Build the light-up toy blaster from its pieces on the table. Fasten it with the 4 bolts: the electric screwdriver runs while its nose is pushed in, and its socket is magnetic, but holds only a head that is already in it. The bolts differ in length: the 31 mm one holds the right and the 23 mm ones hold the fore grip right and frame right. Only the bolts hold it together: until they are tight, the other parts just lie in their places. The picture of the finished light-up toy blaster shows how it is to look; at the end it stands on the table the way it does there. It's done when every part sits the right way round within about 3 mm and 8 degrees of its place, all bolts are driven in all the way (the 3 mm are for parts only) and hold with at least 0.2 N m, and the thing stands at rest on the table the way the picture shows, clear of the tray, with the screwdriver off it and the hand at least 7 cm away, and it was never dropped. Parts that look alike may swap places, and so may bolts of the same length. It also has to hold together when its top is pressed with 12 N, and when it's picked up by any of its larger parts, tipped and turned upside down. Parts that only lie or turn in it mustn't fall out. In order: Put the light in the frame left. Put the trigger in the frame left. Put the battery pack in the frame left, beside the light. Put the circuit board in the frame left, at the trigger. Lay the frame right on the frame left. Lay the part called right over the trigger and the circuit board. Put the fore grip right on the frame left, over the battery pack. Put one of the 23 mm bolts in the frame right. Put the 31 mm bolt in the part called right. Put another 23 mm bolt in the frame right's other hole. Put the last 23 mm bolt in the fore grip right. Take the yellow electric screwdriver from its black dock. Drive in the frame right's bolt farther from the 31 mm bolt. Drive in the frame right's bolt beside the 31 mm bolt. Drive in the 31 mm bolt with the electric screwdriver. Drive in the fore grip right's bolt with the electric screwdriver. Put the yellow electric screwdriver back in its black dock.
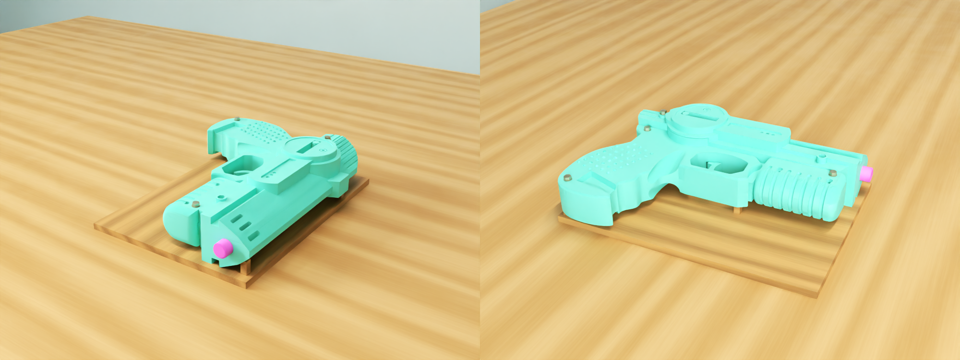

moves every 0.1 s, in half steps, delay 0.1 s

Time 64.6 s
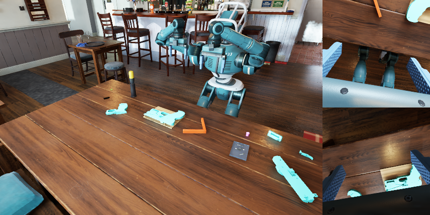C531 R529595577502600503582500442110e501576638 L570595499501600500421500561110e635571510

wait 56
R500496500 L500496500
R500486500e500486500 L500486500e500486500
R500472500e500470500 L500472500e500470500
R500458500e500456500 L500458500e501456498
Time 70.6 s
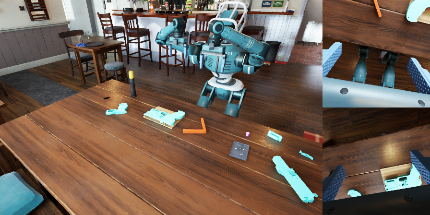C531 R529593577502600503582500442110e501575638 L569593499501600500421500561110e635570510

R500448500e500446500 L500448500e501448498
R500440500e498438501 L500440500e501438498
R500434500e498432501 L500434500e501432496
R500434500e496430499 L500432500e500432494
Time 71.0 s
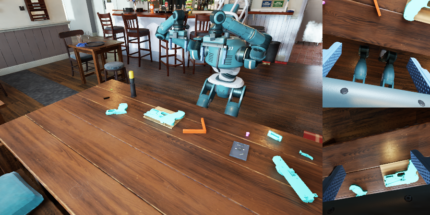C531 R529581577502600503582500442110e501564639 L570581499500600500421500561110e635559511

R500438500e491432498 L500436500e501432489
R500444500e489438499 L498444501e504438484
R500454500e487446497 L498454501e503446481
R500466500e485458498 L498466501e503458479
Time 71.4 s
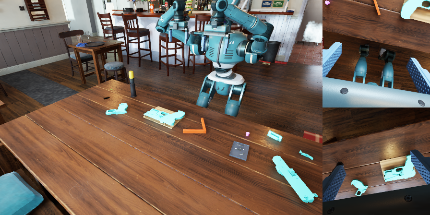C531 R529568577502600503582500442110e502551639 L570568499500600500421500561110e635547513

R500482500e485474500 L498482499e503474479
L499494498
hold
hold
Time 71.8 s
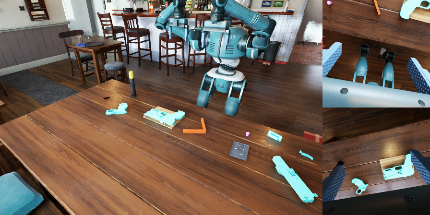C531 R529565577502600503582500442110e501545639 L570565499501600500421500561110e635541511

hold
hold
B501500500
B508500500
B520500500
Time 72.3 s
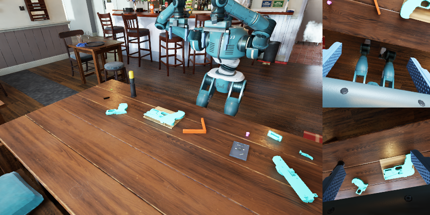C531 R529565577502600503582500442110e500546638 L570565499501600500421500561110e634541510

B535500500
B548500500
B557500500
B561500500
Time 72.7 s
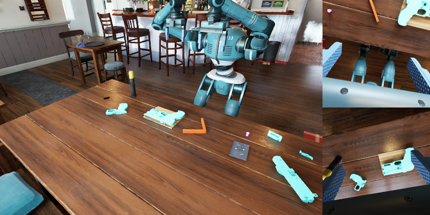C531 R522565567502600502582500442110e493546628 L562565489500600500421500561110e627541500

B561500500
B557500500
B549500500
B538500500
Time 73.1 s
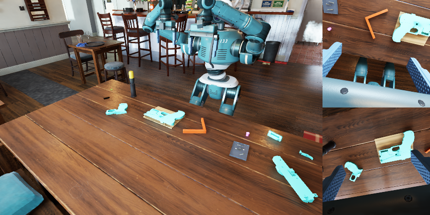C531 R506565546502600503582500442110e478546608 L547565468501600500421500561110e612541480

B525500500
hold
hold
hold
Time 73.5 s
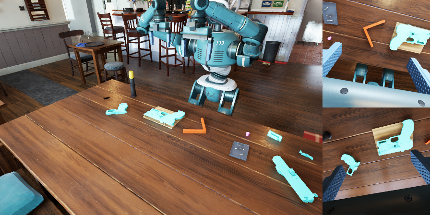C531 R499565536502600503582500442110e471546598 L539565458501600501421500561110e605541470

hold
hold
hold
hold
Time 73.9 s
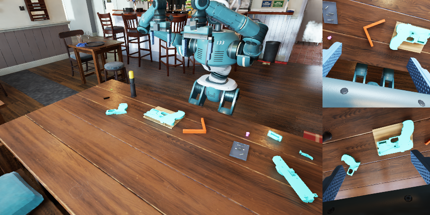C531 R500565537502600503582500442110e472546599 L540565459501600500421500561110e606541471

hold
hold
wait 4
L502502499500500500460
L508510500500500500460
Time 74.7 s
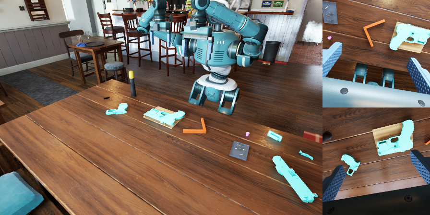C531 R500565537502600503582500442110e471546599 L540565459501600500421500561110e606541471

L518522499500500500460e531502485
L533538499500500500460e553498482
L547552498500500500462e571496479
L557566497e583500478
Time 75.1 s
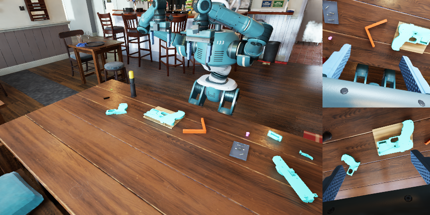C531 R500565537502600503582500442110e471546599 L544570459501600500421501561078e612542468

L564574497
L567578496
L567578496
L567578496e577536485
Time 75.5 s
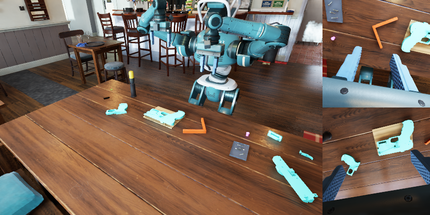C531 R500565537502600503582500442110e471546599 L557585459501600500421501561049e629545463

L568578498
L569578496
L569576496
L569576496
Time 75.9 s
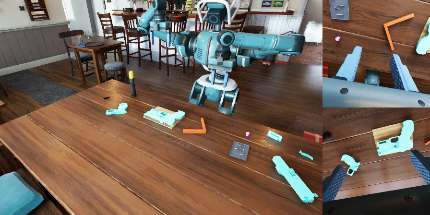C531 R500565537502600503582500442110e471546599 L571601458501600500421500561049e645553460

L567576496
L567578496
L568578498
L568578498
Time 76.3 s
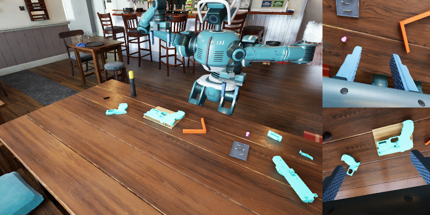C531 R500565537502600503582500442110e471546599 L586618457501600500421500561049e660563461

L567578496
L565576497
L567576496
L567578496
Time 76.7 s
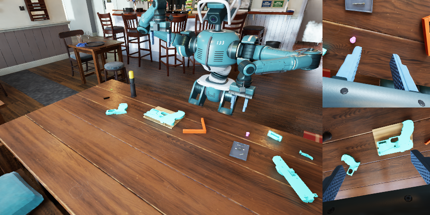C531 R500565537502600503582500442110e471546599 L600634457501600500421500561049e673571466

L565576497
L560568498
L549554499
L535538499
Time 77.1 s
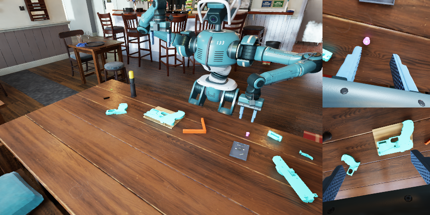C531 R500565537502600503582500442110e471546599 L613650456501600500421500561049e684577473

L520524499
L508510500
hold
L500500500
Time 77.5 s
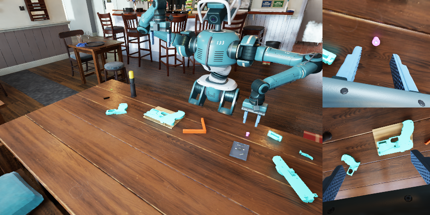C531 R500565537502600503582500442110e471546599 L619656456501600500421500561049e687578476

hold
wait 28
L500500500500500500479
L500506500
L500514500
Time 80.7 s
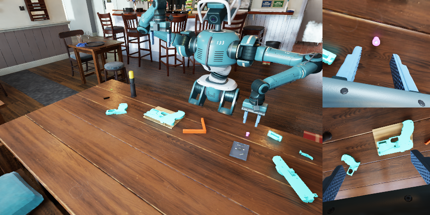C531 R500565537502600503582500442110e471546599 L619656456501600500421500561045e687578476

L500526500
L499536498
L500542500
L502540499499500498500
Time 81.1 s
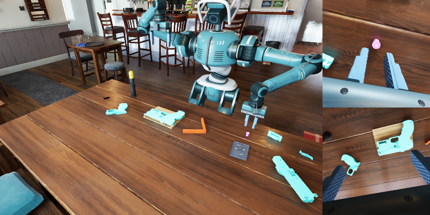C531 R500565537502600503582500442110e471546599 L619661456501600500421500561028e686579475

L502532499e487498489
L500520500
hold
hold
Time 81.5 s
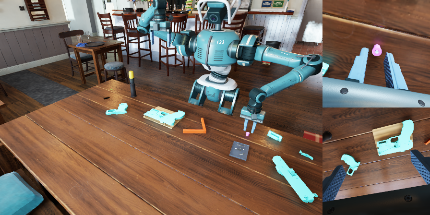C531 R500565537502600503582500442110e471545599 L619668456502600500421501561028e683579473

L500500500
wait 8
L500502500
L500506500
L500510500
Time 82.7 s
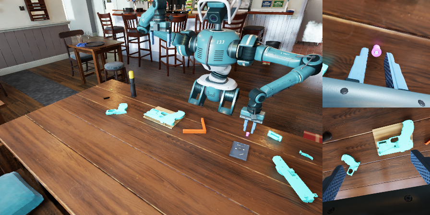C531 R500565537502600503582500442110e471545599 L619668456502600500421501561028e683579473

L500512500
L500514500
L500512500
L499508498
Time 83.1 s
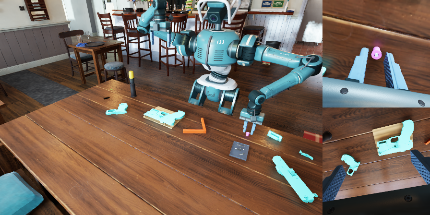C531 R500565537502600503582500442110e471545599 L619671456502600500421501561028e682580472

L499506498
hold
hold
L500500500500500500496
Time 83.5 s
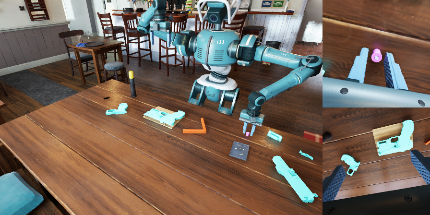C531 R500565537502600503582500442110e471545599 L619672456502600500421501561028e682580472

hold
L500500500500500500496
hold
L498500501500500500496
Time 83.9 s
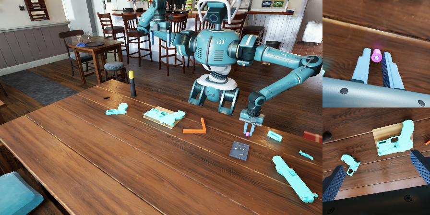C531 R500565537502600503582500442110e471545599 L619672456502600500421501561020e682580472

hold
L500500500500500500496
hold
L500500500500500500496
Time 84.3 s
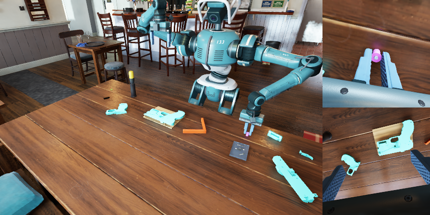C531 R500565537502600503582500442110e471545599 L619672456502600500421501561016e682580472

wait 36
R500500500500500500460
R499504498500502500460 L500494500
R501508498499506498460e501496504 L500486500
R503516495501514498460e505490509 L499472502501500502500
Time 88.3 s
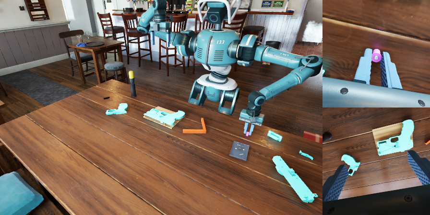C531 R500565537502600503581500442096e471545599 L618671456502600500421501561016e682580472

R506524492501520496460e505488511 L493460506501498504500
R507534488500526494460e505490509 L477454515504496507500
R507538486502532493460 L459454524509496512500
R506542484502536493500 L440462537513494517500
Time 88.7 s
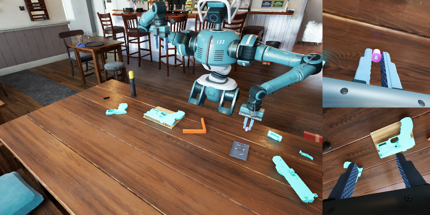C531 R501571535506600503571497429060e472543601 L615663458498600502420497559016e684579473

R508544483502536493500 L422470548516490522500
R508544483504536493500e497508497 L413476555517490526500
R508544485504536493500 L409476556519490530500
R508542483504536493500 L410476558520490530500
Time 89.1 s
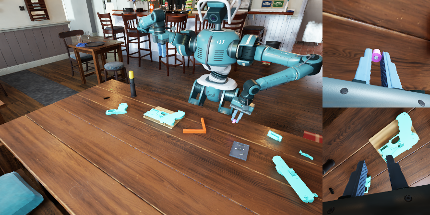C531 R502580532512599503549497413033e471545600 L598657468481597513418477553016e681579471

R506542484504534493500 L408474558522490529500e467500478
R506542484504534493500 L407474556522490527500
R508544485504536493500 L407474556522490527500
R510542485506536492500 L408474558522490527500
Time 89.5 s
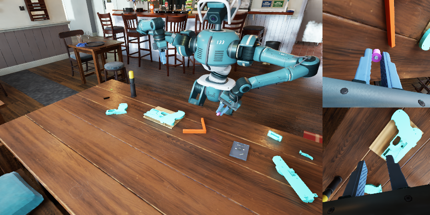C531 R503589528518598503525498403033e470548598 L579651480461588525422453541016e674579466

R508542485506534492500 L409474556522490529500
R508544485507534494500 L409474556524490529500
R508544485509534494500 L409472556524490527500e447516479
R508542483509536494500 L409472556524492527500
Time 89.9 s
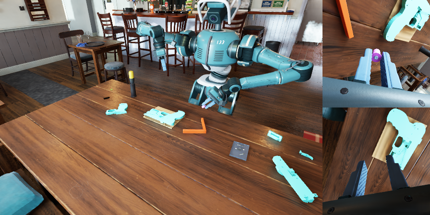C531 R505599525523597502500502400033e469550596 L559645493442574535430433526016e665583462

R506542484509536494500 L411470555524494527500
R506542484509534494500 L413470555526494526500
R508542483509534494500 L413470555526492526500
R510544485509530494500 L413472555526492526500e428530495
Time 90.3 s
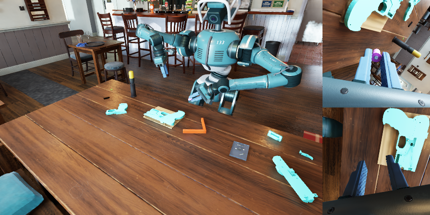C531 R506608522529596502475510404033e469553592 L540638505429555544443418509016e652588458

R511546489507526494500 L413470553525494524500
R512546492505518497500 L420474549523496523500
R512544497504512499500 L429478544520496521500e443554511
R510532497502506499500 L447484533515496517500e460554515
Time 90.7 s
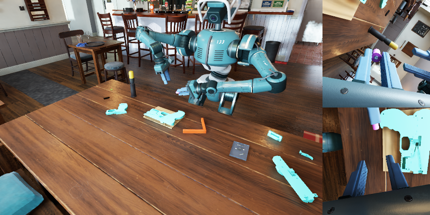C531 R508618520532595502459516410033e468556589 L522632516419533549458410492016e636595458

R506522500 L464490520511498509500e477542515
R502512499 L481494507
hold
R500500500 L500502500501500502500
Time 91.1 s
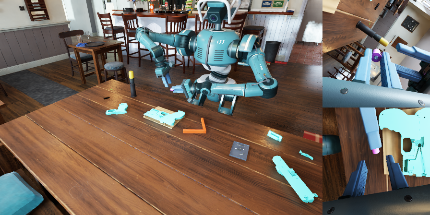C531 R510622520532595502458516411033e468558587 L516630520417525550464408485016e630603460

hold
L500500500
hold
hold
hold
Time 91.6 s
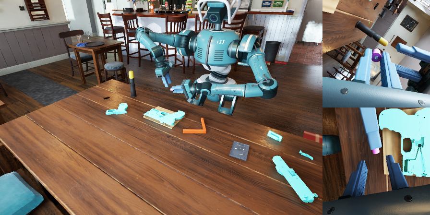C531 R510622520532595502458516411033e468558587 L516630520417524550464408485016e630604461

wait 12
R502504499500502500489
R504508499501502502500
R506516500503502503500
R510526499503502503500
R510532499501502504500
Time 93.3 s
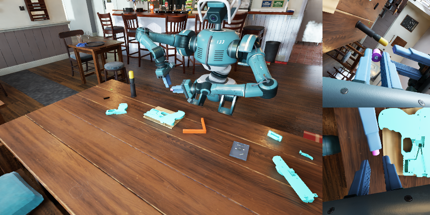C531 R510623520531595502456517412022e468558586 L516630520417524550464408485016e630604461

R509530502
R507522502
R504514501
hold
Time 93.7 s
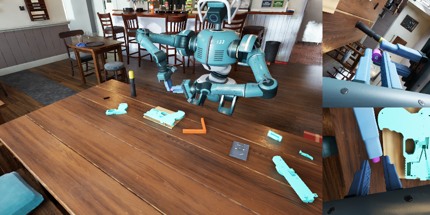C531 R512629520530595503455516412022e468560584 L516630520417524550464408485016e630604461

hold
R500500500500500500478
hold
hold
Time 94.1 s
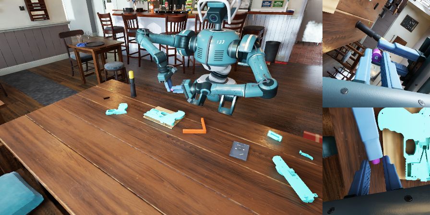C531 R512630520530595503455516412020e468561584 L516630520417524550464408485016e630604461

hold
hold
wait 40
L500500500500500500515
L500500500500500500510
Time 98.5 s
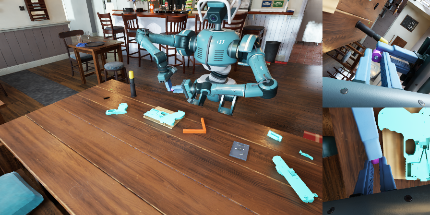C531 R512630520530595503455516412012e468561584 L516630520417524550464408485016e630604461

hold
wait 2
L505498497
L514496490
R499500498 L528494482
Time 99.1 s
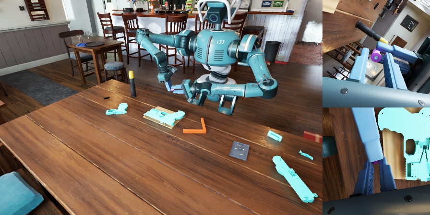C531 R512630520530595503455516412012e468561584 L516630520417524550464408485026e631604461

R498502499 L543490474501498498540
R487508497501502504500 L554490469502498493540
R472518497502504506500e502498499 L560494463508496490540
R457528493500504508500 L562502460512494482540
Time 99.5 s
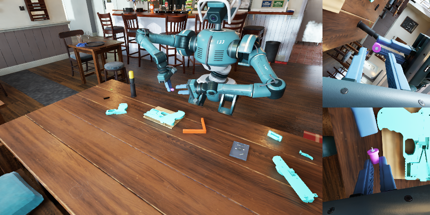C531 R511631520529596503455516412012e468561584 L524628515417526549462409484038e642604461

R442536491499504511500 L561506459514492475540
R428544488497506513500 L561508457515492473533e562464506
R420550488498506515500 L561514459519490470500
R418550487498506515500 L561516459519488470500
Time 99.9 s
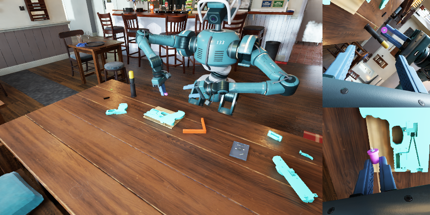C531 R500638518522598501451512414012e468562584 L537629506419534548450418473074e656600462

R418552487498506515500 L561516459519486470500
R420552486498508515500 L563514458517486471500
R422552486498508515500 L563514456517486471500
R430548488497506513500 L561516457517484471500
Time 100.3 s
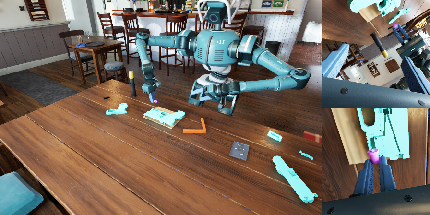C531 R483649515512599500446506416012e467567583 L551632497423545545437435457089e668593465

R444546492497504511500 L561516457517484471500
R461542494498502509500 L563516456515482471500
R476534496500502506500 L562516454515482471500
R489524499 L562516454515480471500
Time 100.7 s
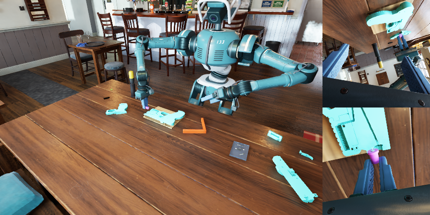C531 R471659513504600498443501418012e468572581 L564635487428555542431455443089e678588470

R496514501 L563516456513480472500
R500506500 L563516458513480472500
R500502500 L563514456514478474500
L563512456512478474500
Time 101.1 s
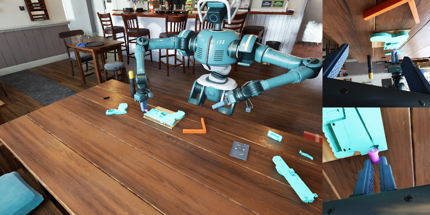C531 R469662513503600498442500418012e468574580 L577639478435566539434476429089e685584474

L563514456512476474500
L563514456511476472500
L565514456509476473500
L563514456510474475500
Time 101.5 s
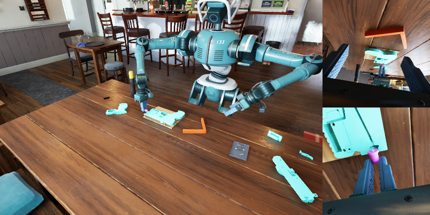C531 R469662513503600498442500418012e468574580 L590642469442574534445495417089e690580479

L563516456510474475500
L563516456508474475500
L563514456506472476500
L563514456506472478500
